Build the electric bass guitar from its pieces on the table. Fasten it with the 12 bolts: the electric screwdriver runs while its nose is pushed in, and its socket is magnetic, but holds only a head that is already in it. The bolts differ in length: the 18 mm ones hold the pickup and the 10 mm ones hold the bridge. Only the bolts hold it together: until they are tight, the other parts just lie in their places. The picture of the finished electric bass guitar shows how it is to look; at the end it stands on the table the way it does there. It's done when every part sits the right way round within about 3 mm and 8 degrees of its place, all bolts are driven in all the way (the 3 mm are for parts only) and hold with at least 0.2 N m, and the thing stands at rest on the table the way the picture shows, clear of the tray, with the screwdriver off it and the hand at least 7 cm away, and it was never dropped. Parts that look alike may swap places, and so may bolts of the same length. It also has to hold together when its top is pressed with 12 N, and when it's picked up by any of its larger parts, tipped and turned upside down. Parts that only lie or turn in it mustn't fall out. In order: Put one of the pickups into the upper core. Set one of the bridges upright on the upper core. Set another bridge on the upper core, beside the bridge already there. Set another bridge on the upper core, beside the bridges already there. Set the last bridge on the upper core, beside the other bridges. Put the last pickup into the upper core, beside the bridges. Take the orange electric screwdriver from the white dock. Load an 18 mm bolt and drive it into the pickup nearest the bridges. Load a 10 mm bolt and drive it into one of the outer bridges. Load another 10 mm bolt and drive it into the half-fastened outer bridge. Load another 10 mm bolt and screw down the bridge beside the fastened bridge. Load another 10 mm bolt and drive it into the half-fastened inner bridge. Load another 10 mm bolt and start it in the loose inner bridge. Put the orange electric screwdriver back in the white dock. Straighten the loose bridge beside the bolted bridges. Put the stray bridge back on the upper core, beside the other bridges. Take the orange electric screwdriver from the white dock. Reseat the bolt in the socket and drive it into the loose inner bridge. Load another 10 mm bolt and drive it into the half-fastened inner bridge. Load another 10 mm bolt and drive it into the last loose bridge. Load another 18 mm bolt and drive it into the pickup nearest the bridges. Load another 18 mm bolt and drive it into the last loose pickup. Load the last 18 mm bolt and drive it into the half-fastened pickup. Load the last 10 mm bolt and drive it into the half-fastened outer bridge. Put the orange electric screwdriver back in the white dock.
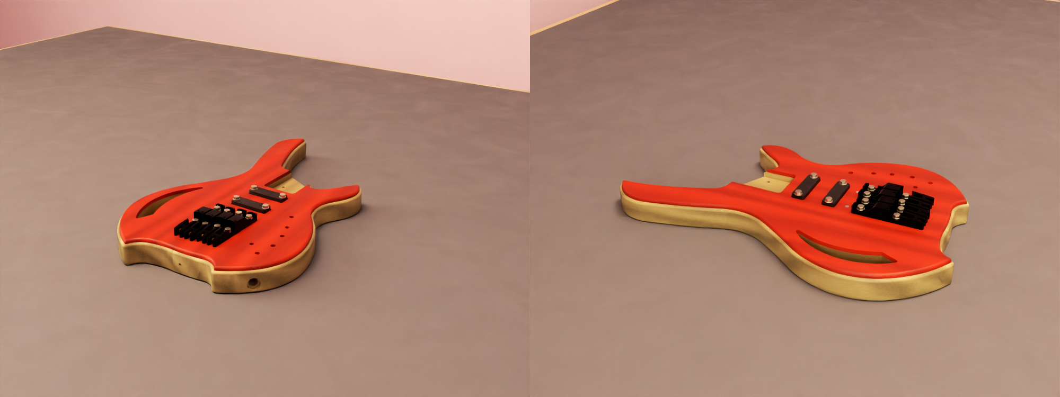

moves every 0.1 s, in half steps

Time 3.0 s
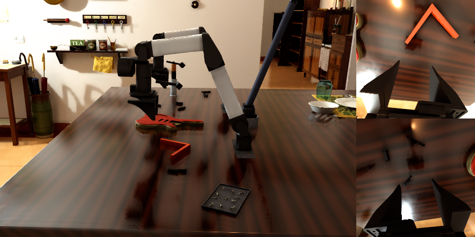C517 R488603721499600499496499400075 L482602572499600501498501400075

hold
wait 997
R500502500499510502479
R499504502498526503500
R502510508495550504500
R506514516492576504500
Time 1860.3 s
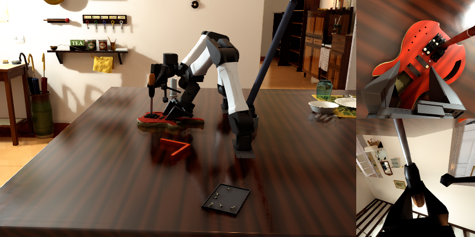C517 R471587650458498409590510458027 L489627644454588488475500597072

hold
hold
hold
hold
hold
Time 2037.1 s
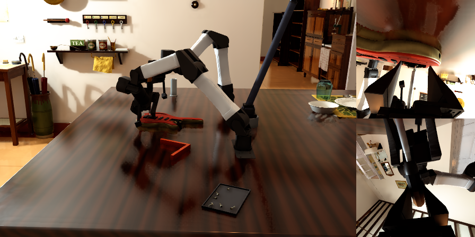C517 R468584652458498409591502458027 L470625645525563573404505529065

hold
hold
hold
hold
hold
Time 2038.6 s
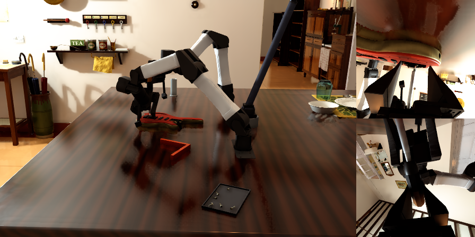C517 R468584652458498409591502458027 L470625645525563573404505529065

hold
hold
hold
hold
hold
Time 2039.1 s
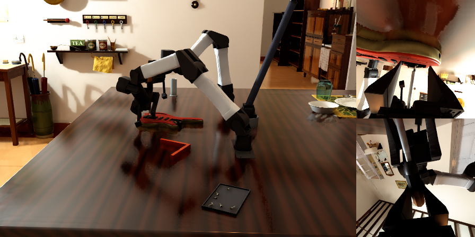C517 R468584652458498409591502458027 L470625645525563573404505529065

hold
hold
hold
hold
hold
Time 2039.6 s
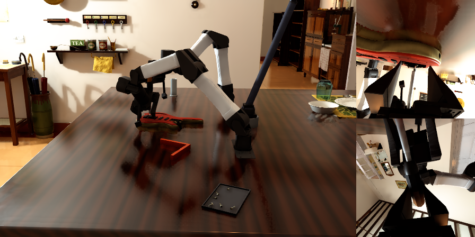C517 R468584652458498409591502458027 L470625645525563573404505529065

hold
hold
hold
hold
hold
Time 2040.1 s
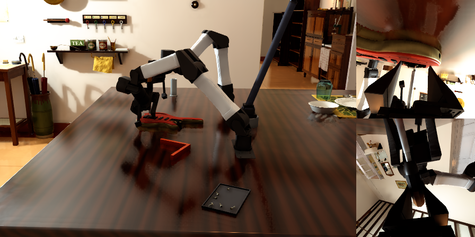C517 R468584652458498409591502458027 L470625645525563573404505529065

hold
hold
hold
hold
hold
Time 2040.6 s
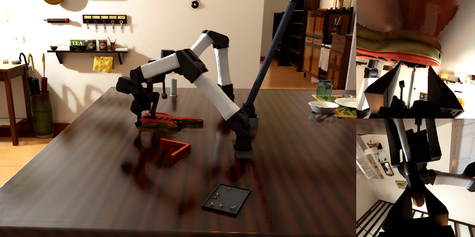C517 R468584652458498409591502458027 L470625645525563573404505529065

hold
hold
hold
hold
hold
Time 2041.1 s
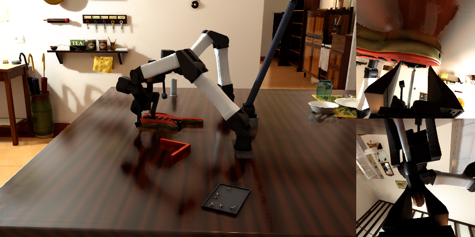C517 R468584652458498409591502458027 L470625645525563573404505529065

hold
hold
hold
hold
hold
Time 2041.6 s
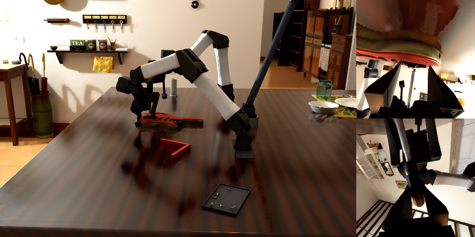C517 R468584652458498409591502458027 L470625645525563573404505529065

hold
hold
hold
hold
hold
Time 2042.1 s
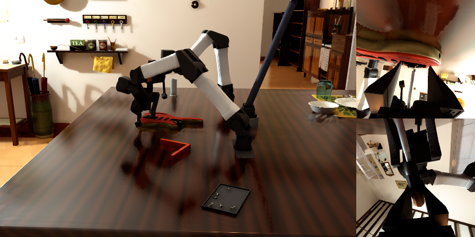C517 R468584652458498409591502458027 L470625645525563573404505529065

hold
hold
hold
hold
hold
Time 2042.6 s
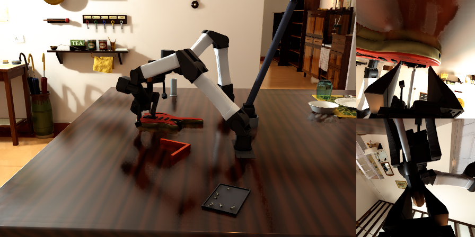C517 R468584652458498409591502458027 L470625645525563573404505529065

hold
hold
hold
hold
hold
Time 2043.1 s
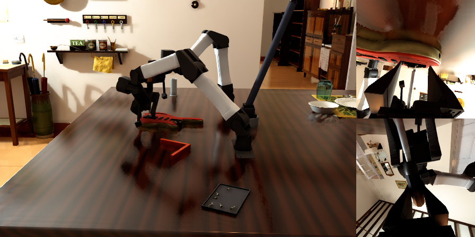C517 R468584652458498409591502458027 L470625645525563573404505529065

hold
hold
hold
hold
hold
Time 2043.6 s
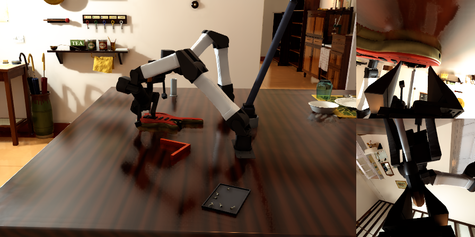C517 R468584652458498409591502458027 L470625645525563573404505529065

hold
hold
hold
hold
hold
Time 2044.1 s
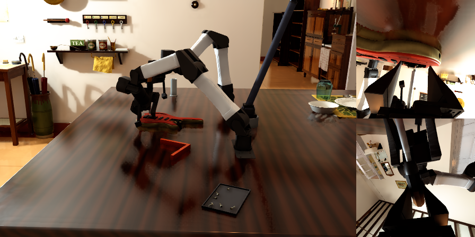C517 R468584652458498409591502458027 L470625645525563573404505529065

hold
hold
hold
hold
hold
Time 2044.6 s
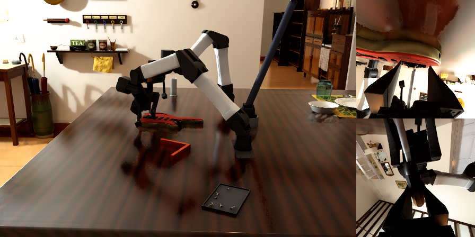C517 R468584652458498409591502458027 L470625645525563573404505529065

hold
hold
hold
hold
hold
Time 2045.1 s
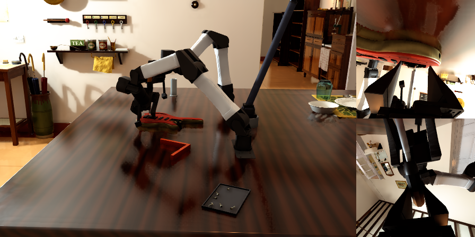C517 R468584652458498409591502458027 L470625645525563573404505529065

hold
hold
hold
hold
hold
